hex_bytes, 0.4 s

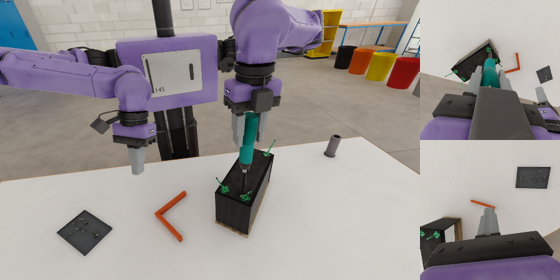R -202 337 373, -7 95 -29, -96 2 29, 0. L 73 226 342, 0 100 -1, -95 0 -30, 36. Base. Camera 1334, -2 56 83, 100 4 0

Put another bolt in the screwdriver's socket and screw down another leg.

9E3BDF89F77F5FFB05FFF800800800800800800FED800800800
